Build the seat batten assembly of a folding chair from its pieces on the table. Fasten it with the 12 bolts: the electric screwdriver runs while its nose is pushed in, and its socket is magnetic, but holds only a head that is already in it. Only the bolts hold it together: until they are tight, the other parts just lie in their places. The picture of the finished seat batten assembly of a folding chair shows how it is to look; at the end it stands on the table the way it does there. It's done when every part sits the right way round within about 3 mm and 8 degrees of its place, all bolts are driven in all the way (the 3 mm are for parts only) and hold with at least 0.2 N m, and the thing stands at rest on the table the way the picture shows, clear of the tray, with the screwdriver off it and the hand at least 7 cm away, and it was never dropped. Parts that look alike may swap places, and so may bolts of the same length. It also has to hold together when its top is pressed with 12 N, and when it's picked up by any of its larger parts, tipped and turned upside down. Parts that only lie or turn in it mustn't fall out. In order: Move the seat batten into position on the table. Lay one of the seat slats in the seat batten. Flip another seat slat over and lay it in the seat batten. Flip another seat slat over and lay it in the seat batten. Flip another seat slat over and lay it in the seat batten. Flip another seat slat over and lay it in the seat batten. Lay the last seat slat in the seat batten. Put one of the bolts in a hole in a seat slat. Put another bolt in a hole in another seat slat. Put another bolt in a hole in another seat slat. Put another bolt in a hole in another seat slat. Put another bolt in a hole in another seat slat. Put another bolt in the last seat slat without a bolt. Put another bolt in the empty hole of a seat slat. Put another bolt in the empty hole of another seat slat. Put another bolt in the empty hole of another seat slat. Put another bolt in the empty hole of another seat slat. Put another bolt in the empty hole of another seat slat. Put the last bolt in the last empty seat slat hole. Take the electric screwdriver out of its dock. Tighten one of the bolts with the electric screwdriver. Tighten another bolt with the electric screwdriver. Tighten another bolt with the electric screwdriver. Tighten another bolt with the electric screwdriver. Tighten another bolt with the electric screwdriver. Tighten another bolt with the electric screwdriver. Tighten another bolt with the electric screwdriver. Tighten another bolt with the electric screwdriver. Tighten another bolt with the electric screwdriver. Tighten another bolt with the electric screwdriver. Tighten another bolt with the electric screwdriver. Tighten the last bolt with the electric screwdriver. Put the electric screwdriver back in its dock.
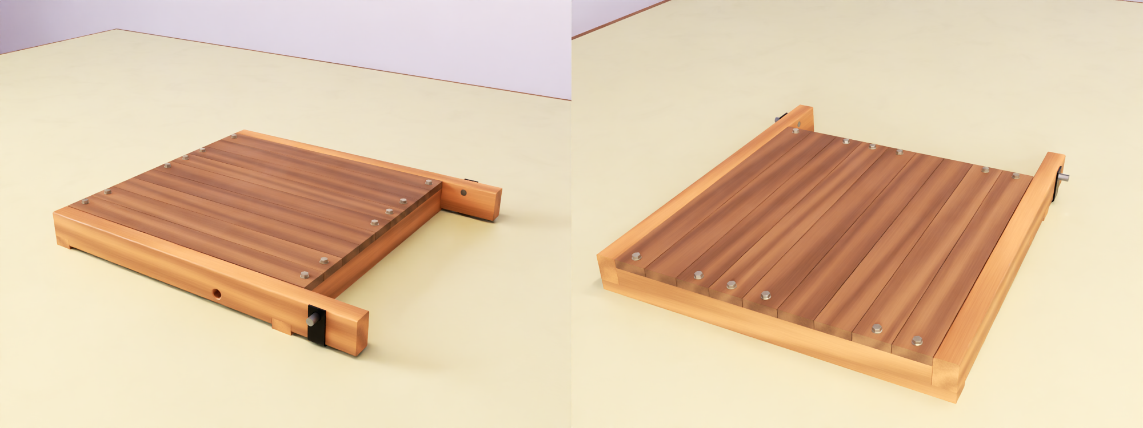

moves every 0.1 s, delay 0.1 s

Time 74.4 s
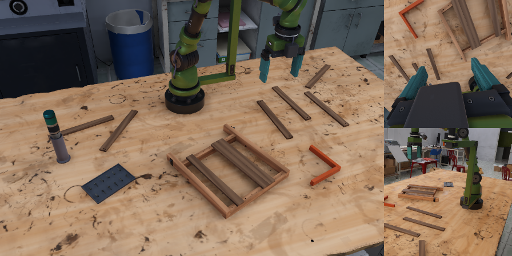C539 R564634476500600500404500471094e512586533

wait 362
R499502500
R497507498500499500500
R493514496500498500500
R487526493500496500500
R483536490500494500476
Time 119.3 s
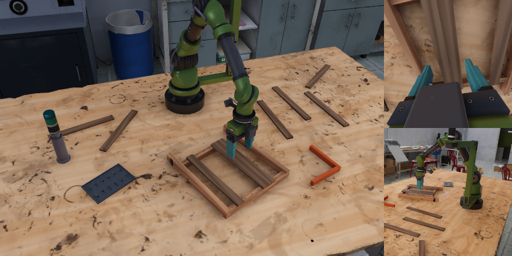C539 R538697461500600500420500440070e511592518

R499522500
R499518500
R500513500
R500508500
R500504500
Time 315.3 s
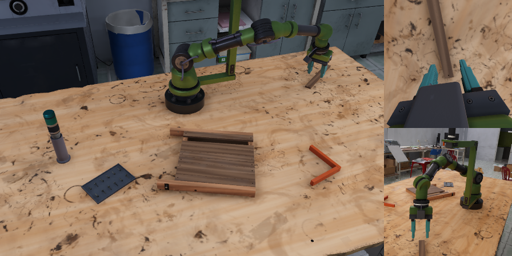C539 R641699591516597520579500438048e564629546

R500504500
hold
hold
hold
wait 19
R499501501500500500490
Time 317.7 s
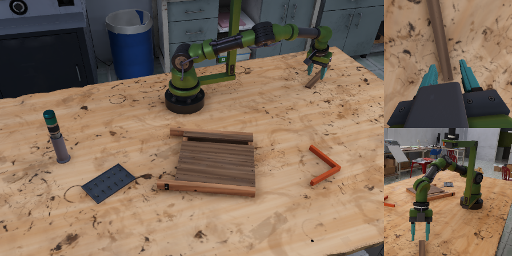C539 R642701591516597520579499438048e564630545

R498505501
R498509502
R496515503501500500500
R496518504
R498515502
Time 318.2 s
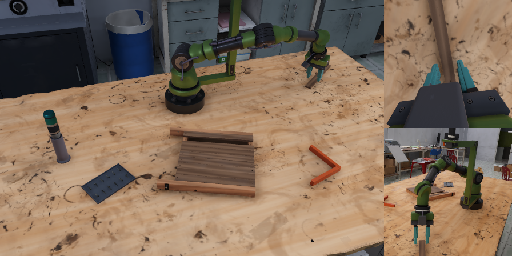C539 R641705592516596520579500438038e564631545

R499511501
R499508500
R500506500500499501462
hold
R500500500500500500500
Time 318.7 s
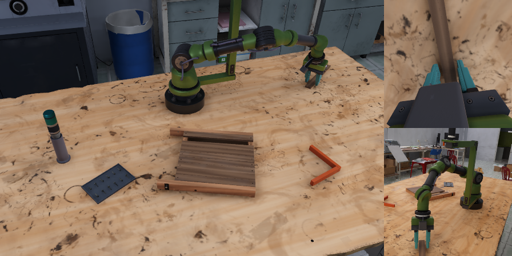C539 R640711593516597521579500439037e565634545

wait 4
R500500500
hold
hold
hold
Re497489511
hold
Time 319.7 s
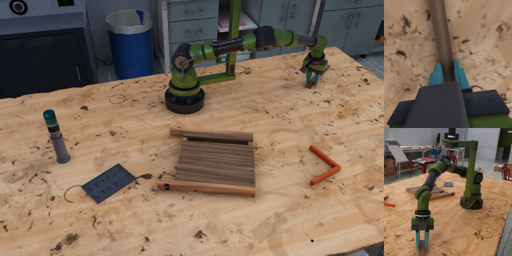C539 R640711593516596521579500439026e565634545

hold
R500499499
R500494499
R499488499500501500500
R494481493500503500500
